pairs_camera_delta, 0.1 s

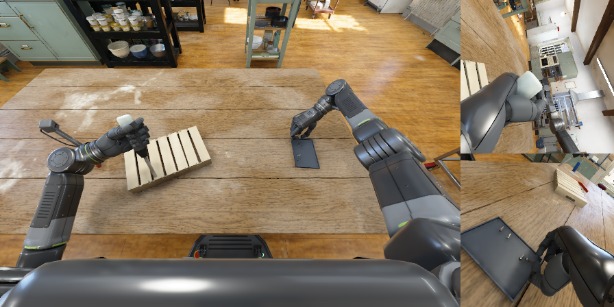R 303 -66 683, -2 68 73, -96 18 -20, 3, tips 18 34 106, 18 60 108, 6 43 74, -10 41 66, -21 39 59. L -229 -66 413, 93 -5 -38, -25 66 -71, 0, tips 35 -63 103, 20 -37 69, 5 -35 69, -9 -31 65, -22 -29 63. Base. Head 0 53. Camera 1324, 0 -53 -85

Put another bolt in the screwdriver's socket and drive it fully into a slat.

R: position x=+1 y=+10 z=+6 grip=+1 thumb thumb_x=+0 thumb_y=+0 thumb_z=+0 index index_x=+0 index_y=+0 index_z=+0 middle middle_x=+0 middle_y=+0 middle_z=-1 ring ring_x=+0 ring_y=+0 ring_z=+0 little little_x=+0 little_y=+0 little_z=+0 | L: position x=+0 y=+0 z=+0 rotation rx=+0.0 ry=-0.3 rz=+0.2 thumb thumb_x=-1 thumb_y=-2 thumb_z=-1 index index_x=+0 index_y=-9 index_z=-13 middle middle_x=+0 middle_y=-11 middle_z=-11 ring ring_x=-1 ring_y=-12 ring_z=-11 little little_x=-1 little_y=-11 little_z=-16 | base forward=+0 left=+0 turn_left=+0.0
